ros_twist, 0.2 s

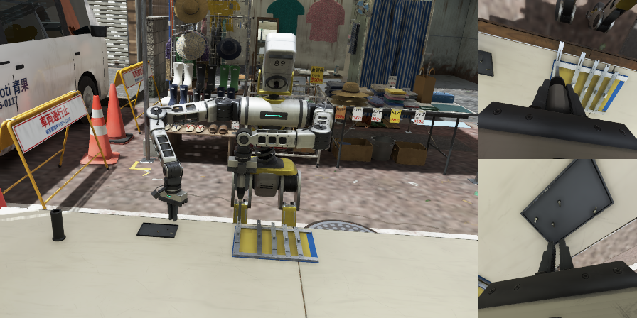R 374 -395 805, -2 1 -100, -46 -89 0, 9. L 362 -127 948, -1 0 -100, 3 100 0, 30. Base. Camera 1835 -142 1608, -94 0 -34, -2 100 5

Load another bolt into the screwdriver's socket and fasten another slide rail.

right_twist: {linear: {x: 0.043, y: -0.010, z: -0.027}, angular: {x: 0.00, y: 0.00, z: 0.00}}
right_gripper: {position: 0.009}
left_twist: {linear: {x: -0.005, y: 0.001, z: -0.036}, angular: {x: 0.00, y: 0.00, z: 0.00}}
left_gripper: {position: 0.000}
cmd_vel: {linear: {x: 0.000, y: 0.000}, angular: {z: 0.00}}
